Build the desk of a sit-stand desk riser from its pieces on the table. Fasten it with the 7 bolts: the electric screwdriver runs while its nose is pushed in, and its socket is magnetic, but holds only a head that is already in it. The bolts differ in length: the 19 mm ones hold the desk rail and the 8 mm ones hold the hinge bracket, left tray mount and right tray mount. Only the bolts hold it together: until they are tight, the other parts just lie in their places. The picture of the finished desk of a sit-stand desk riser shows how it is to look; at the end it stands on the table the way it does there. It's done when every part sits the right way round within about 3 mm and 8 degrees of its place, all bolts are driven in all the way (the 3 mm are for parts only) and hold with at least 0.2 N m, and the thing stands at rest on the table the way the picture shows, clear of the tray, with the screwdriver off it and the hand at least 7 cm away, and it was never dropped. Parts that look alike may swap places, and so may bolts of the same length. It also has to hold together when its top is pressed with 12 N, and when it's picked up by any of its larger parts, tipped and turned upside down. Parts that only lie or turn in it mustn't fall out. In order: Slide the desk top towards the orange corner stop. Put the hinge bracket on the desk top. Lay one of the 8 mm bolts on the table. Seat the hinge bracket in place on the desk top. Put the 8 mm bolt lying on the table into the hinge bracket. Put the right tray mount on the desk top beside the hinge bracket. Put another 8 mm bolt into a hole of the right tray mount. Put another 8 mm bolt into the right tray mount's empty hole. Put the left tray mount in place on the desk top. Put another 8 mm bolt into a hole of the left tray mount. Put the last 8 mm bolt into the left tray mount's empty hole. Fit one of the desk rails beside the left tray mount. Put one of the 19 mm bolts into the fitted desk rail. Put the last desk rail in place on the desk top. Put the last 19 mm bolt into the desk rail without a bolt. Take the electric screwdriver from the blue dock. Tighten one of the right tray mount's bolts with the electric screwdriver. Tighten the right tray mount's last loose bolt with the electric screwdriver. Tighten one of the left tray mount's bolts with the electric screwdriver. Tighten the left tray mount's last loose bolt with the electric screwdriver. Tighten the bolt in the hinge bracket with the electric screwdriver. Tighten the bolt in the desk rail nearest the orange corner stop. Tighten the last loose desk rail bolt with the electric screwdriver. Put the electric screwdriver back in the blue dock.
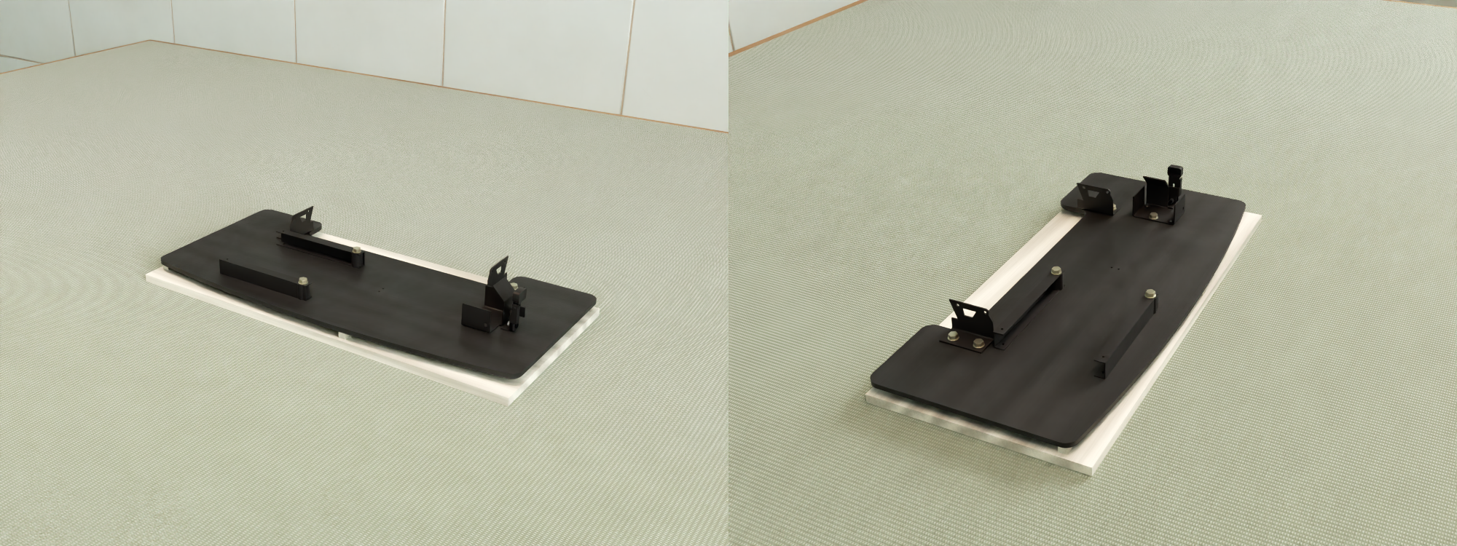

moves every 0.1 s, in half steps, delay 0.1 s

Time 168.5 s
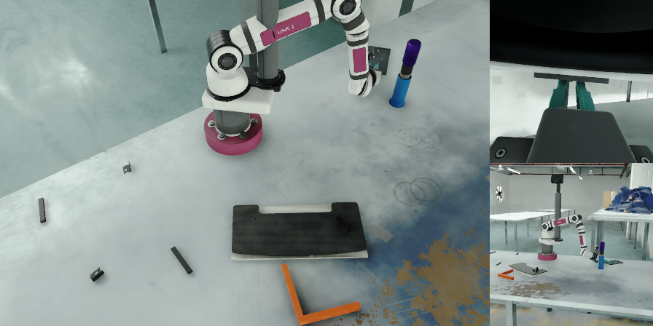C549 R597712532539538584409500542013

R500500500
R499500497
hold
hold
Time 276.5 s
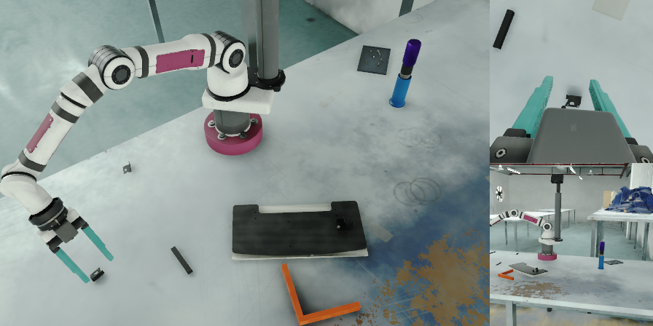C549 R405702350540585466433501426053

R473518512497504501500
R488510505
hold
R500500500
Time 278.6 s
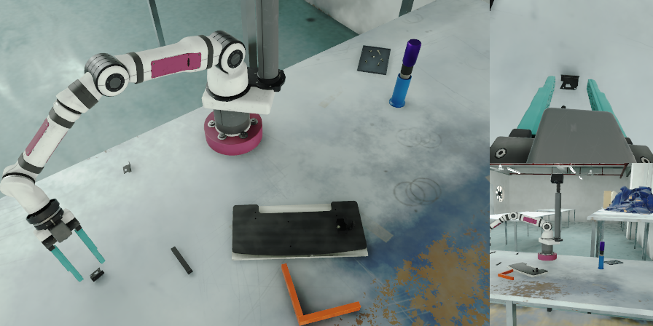C549 R402709352539584463431500427046

R506514497
R504510497
hold
hold
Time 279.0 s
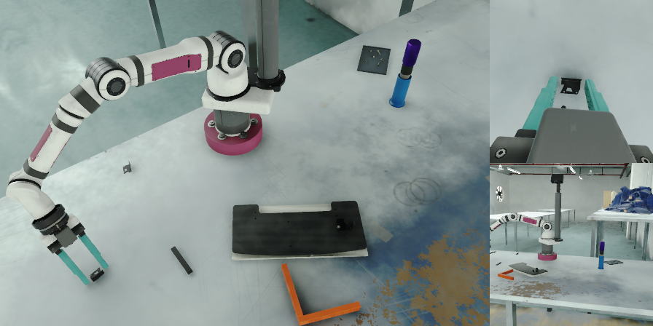C549 R403712351539584463431500427039

R500500500500498500493
hold
hold
hold
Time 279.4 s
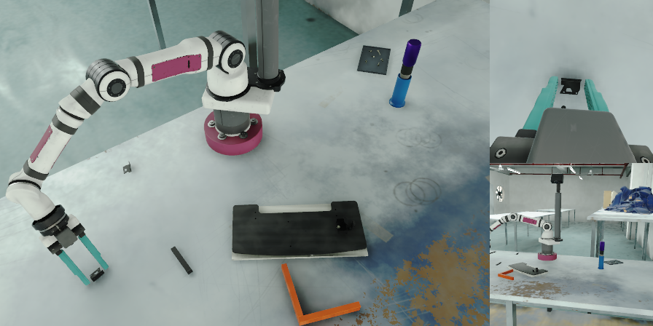C549 R403712351539584463432500427033

R500500500500502500493
hold
R500500500500500500493
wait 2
R500500500500500500504
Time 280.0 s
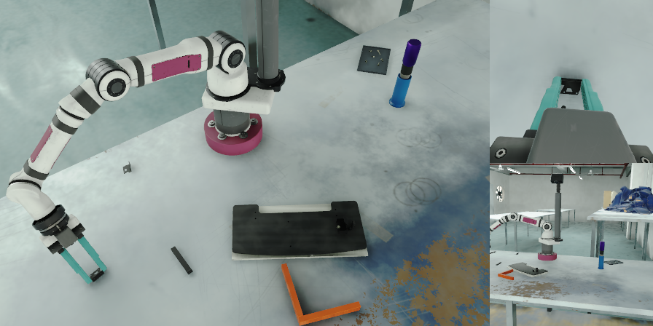C549 R403712351539584463431500427029

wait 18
R502494501
R502484501502500501500
R510472503506498501500
R528462511516496500500
R548462520530494501500
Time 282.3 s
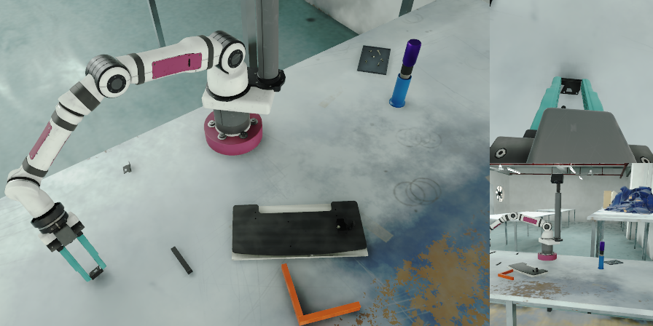C549 R404709351539585464432500427029

R568476534545492505500
R576492545557490509500
R572500552562488516500
R559502554560488527500
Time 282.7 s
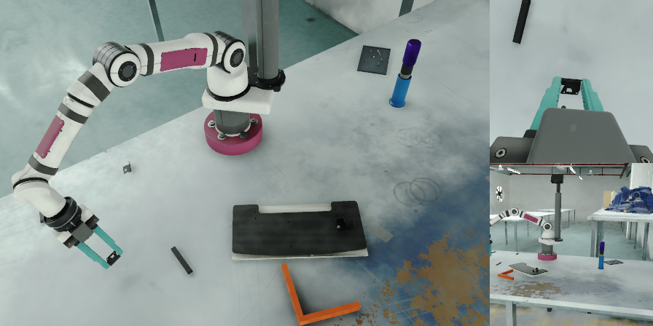C549 R417704357536593491435519427029

R544502552557490537500
R530500544551490545500
R518500533545490551500
R509500521535488556500
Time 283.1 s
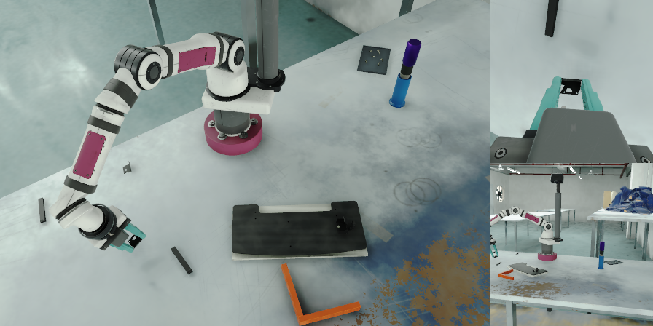C549 R427705369508594534432530433029

R500502509527486561500
R497506496518486563500
R498518487508486555500
R498526483502486542500
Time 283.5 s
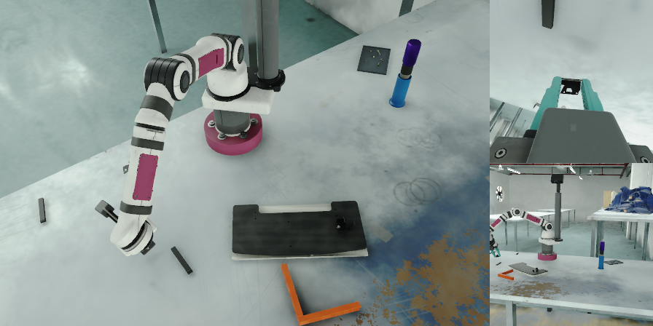C549 R427706370471583548429515431029

R498528487500492525500
R499522493500496512500
R502512497500498504500
R501504498
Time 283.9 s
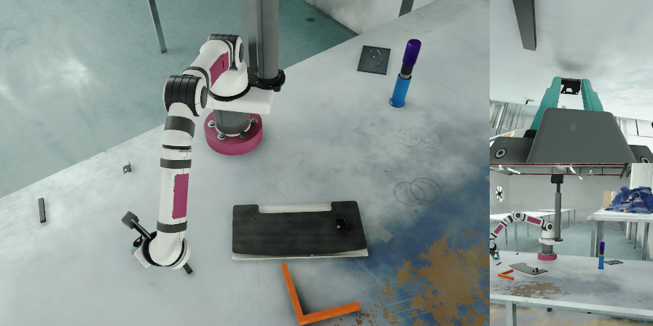C549 R427711368452574547432501427029

hold
hold
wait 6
R500502500
R498504499
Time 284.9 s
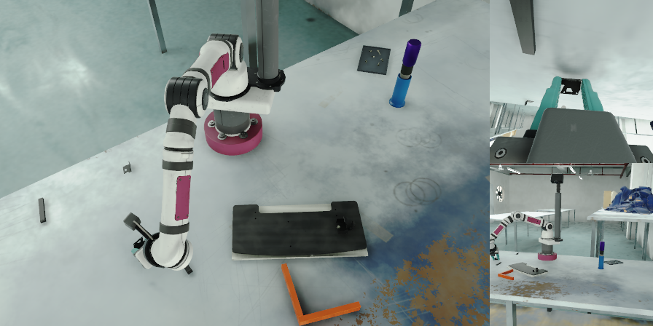C549 R427712368451574546432501427029

R498506499
hold
R501502498
R501502498
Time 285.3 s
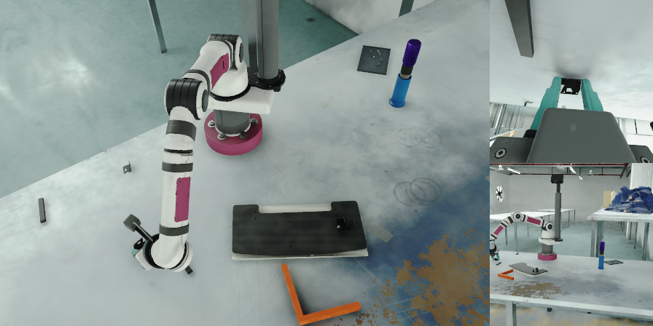C549 R427712368451574546432501427029

hold
R499502502
R500502500
R500502500
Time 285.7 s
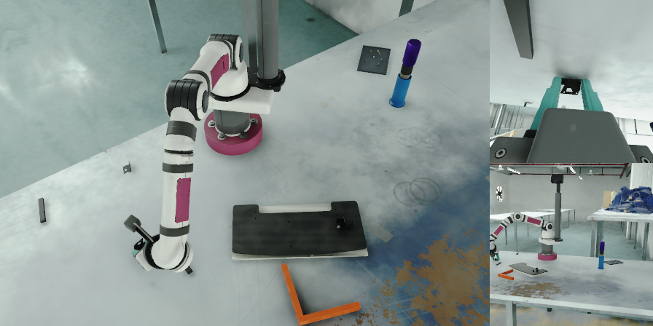C549 R427713368451574546432501427029

R502502501
R500502500
R500504500
R500500500500500500500
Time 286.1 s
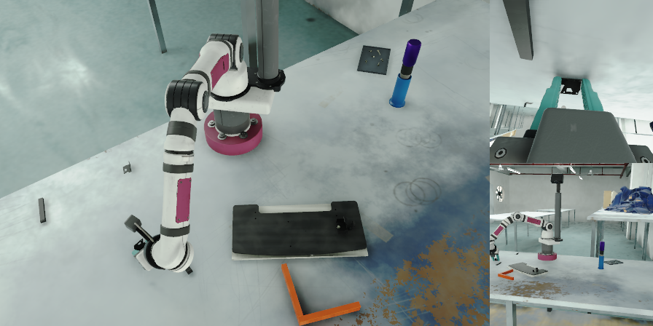C549 R427713367451574546432501427029

hold
hold
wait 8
R500500500500500500515
R500500500500500500513
